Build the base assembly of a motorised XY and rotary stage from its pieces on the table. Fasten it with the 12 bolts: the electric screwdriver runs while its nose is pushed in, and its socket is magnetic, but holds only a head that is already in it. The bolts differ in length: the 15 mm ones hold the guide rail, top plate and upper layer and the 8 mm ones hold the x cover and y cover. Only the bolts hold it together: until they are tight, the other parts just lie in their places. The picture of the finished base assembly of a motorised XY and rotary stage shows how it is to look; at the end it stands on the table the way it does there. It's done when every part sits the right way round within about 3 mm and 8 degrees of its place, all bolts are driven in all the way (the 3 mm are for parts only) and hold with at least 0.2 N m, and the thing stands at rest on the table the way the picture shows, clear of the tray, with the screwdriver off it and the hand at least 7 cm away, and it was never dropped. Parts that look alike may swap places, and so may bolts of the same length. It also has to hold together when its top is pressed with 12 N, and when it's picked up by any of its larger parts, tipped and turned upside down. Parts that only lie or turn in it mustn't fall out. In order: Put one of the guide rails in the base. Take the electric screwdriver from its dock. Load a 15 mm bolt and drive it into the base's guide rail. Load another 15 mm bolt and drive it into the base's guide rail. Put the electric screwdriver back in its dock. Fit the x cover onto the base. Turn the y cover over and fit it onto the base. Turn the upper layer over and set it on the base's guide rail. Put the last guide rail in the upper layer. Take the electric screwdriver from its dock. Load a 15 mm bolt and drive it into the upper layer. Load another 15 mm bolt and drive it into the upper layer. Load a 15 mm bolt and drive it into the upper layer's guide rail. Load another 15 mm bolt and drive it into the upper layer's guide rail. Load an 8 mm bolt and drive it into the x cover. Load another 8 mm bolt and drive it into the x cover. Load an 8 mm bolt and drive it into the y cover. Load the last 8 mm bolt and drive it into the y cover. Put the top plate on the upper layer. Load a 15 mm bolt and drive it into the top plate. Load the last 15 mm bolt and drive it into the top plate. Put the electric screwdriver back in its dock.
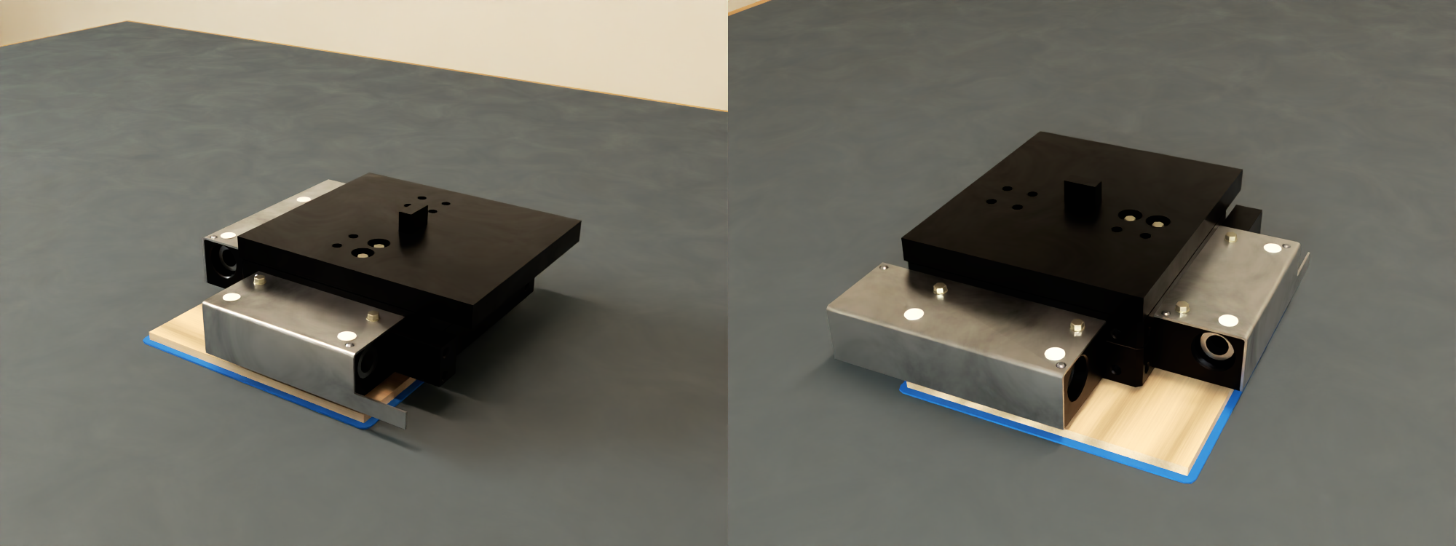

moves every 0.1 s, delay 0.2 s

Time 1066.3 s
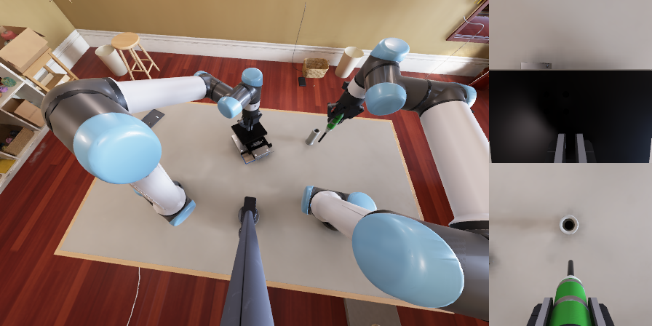C565 R597641362501600503599499488031 L509675378499600500588501548007

L509525502
L502524501
L499520501500500499500
L500514501
L500509501
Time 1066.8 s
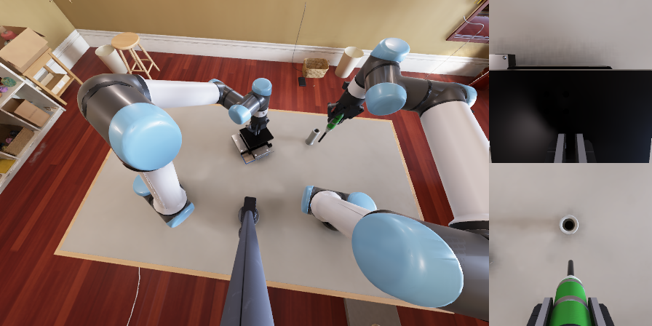C565 R597641362501600503599500488031 L517687379500600500590500544007

L500505501
hold
L500499500
hold
hold
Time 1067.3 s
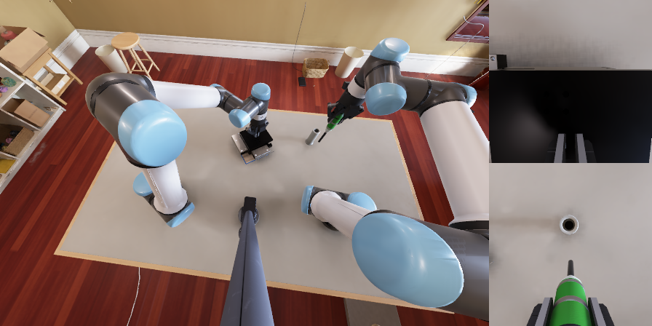C565 R597641362501600503599500488031 L517692379500600500590500544007

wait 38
L500499500
L499501500501501500500
L499503499
L499503499
hold
L500499500
hold
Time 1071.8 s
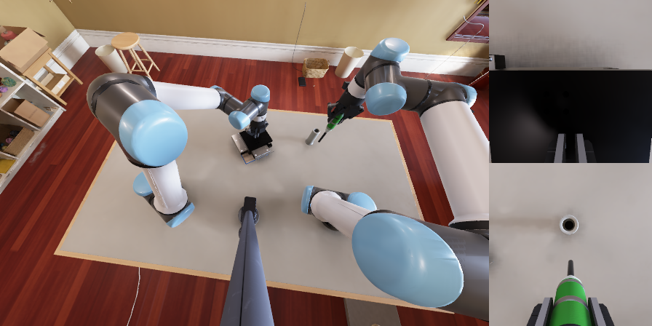C565 R597641362501600503599500488031 L517693379500600501590499544007

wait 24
L500498500500500499500
hold
hold
hold
hold
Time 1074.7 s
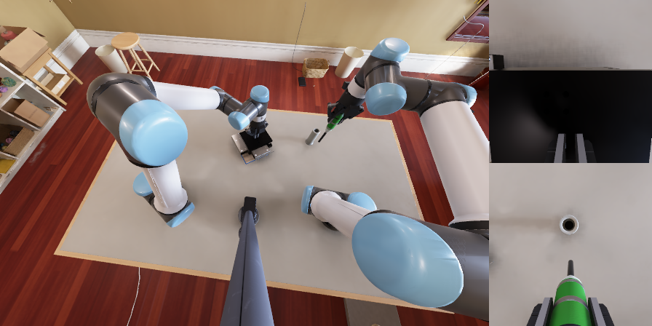C565 R597641362501600503599500488031 L517694379501600501590499544007

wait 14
L500499500
L500500500
L500500500
hold
hold
hold
hold
hold
hold
hold
hold
hold
hold
hold
hold
hold
L500501500501500499514
L500501500501500499510
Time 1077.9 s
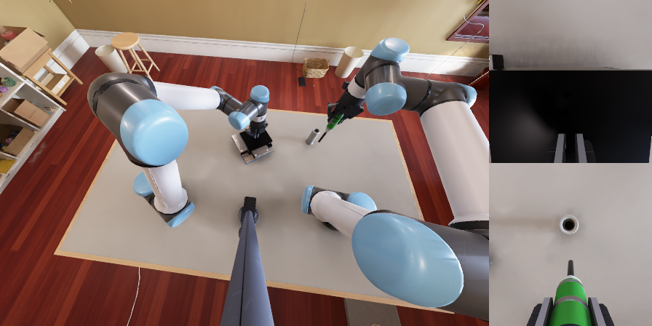C565 R597641362501600503599500488031 L517694379501600501590499544007

hold
hold
hold
hold
hold
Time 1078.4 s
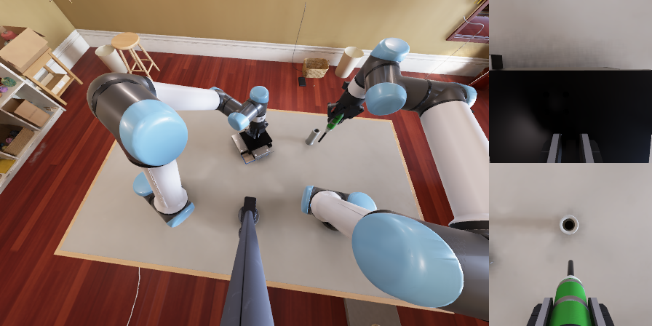C565 R597641362501600503599500488031 L517694379501600502590498544018

L500498500
L500496501
L500492501
L500488500
L500481500
